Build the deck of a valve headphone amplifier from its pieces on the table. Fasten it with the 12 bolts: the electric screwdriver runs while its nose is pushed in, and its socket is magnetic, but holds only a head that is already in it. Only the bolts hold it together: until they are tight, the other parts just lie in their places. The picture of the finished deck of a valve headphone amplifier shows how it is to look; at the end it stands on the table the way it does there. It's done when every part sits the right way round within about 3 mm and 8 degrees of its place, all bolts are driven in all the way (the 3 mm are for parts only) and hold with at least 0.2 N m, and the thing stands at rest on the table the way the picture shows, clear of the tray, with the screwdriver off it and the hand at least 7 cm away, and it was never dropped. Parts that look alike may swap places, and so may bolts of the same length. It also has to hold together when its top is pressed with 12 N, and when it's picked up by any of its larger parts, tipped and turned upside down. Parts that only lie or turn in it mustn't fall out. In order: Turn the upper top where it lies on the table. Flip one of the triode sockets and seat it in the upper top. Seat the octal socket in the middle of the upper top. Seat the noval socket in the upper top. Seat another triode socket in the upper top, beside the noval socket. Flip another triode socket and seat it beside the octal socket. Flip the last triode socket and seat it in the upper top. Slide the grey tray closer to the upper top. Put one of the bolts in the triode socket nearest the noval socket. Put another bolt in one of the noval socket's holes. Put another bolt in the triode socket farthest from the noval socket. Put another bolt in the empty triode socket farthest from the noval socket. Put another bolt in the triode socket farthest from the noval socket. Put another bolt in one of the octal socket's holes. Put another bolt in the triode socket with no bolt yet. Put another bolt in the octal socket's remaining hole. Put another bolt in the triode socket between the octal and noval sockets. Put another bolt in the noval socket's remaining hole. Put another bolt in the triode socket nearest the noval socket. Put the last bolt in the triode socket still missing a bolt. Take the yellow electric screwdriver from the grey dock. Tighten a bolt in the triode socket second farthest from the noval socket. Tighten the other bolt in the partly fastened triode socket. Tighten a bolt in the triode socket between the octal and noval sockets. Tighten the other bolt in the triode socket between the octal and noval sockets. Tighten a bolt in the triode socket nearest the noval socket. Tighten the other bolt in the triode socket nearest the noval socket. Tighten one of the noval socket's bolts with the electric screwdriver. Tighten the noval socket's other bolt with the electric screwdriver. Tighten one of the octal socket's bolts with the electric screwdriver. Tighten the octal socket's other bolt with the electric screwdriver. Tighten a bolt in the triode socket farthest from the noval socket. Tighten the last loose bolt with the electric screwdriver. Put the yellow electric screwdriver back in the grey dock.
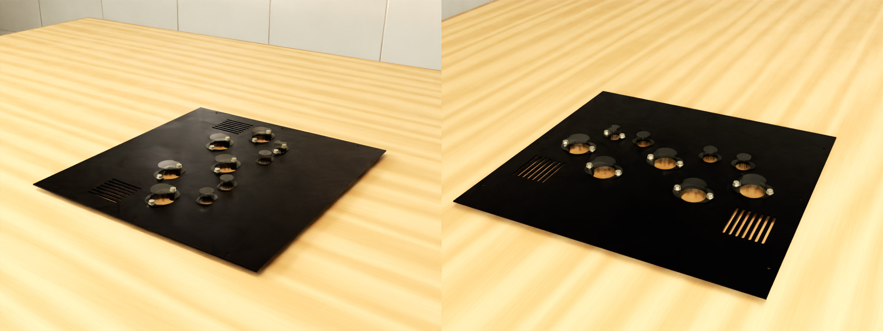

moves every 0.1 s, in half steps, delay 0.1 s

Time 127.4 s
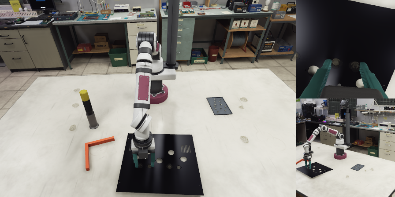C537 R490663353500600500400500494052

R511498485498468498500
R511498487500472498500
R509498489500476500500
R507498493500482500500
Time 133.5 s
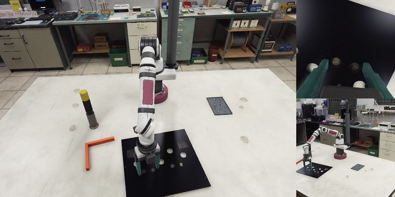C537 R493664349500600500407500463063

R489440505
R479428514502504498500
R457430528504510498500
R438440542504516500500
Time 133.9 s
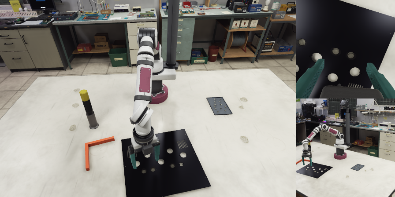C537 R490651351501600500406501465079

R423450549504520500500
R417456550504522500500
R413462550504522500500
R413466552504522500500
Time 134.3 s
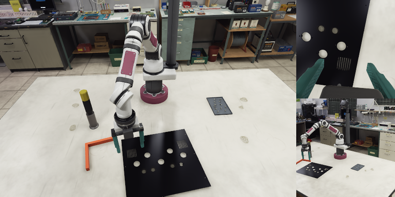C537 R474641361501600501402502478079

R410470554502524500500
R408472556502526502500
R406476557502526502500
R406480557502526502500
